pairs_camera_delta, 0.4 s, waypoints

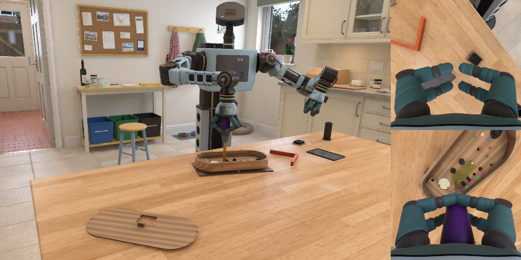R 122 18 1225, -2 97 23, 86 14 -50, 0, tips 19 -5 106, 19 6 106, -19 14 108, -19 -13 108. L 563 -72 1525, -36 89 29, 19 -24 95, 8, tips 19 12 109, 19 -12 109, -19 -12 109, -19 12 109. Base. Camera 1228, 2 -97 -25

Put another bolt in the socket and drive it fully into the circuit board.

R: position x=+1 y=+1 z=+0 rotation rx=+0.2 ry=-0.3 rz=-0.4 thumb thumb_x=+0 thumb_y=+7 thumb_z=-5 index index_x=+0 index_y=-10 index_z=-10 middle middle_x=+0 middle_y=-15 middle_z=-13 ring ring_x=+0 ring_y=+15 ring_z=-12 | L: position x=+0 y=+0 z=+0 rotation rx=-0.1 ry=-0.2 rz=-0.2 grip=+1 thumb thumb_x=+0 thumb_y=+1 thumb_z=+0 index index_x=+0 index_y=+0 index_z=+0 middle middle_x=+0 middle_y=+0 middle_z=+0 ring ring_x=+0 ring_y=+0 ring_z=+0 | base forward=+0 left=+0 turn_left=+0.0
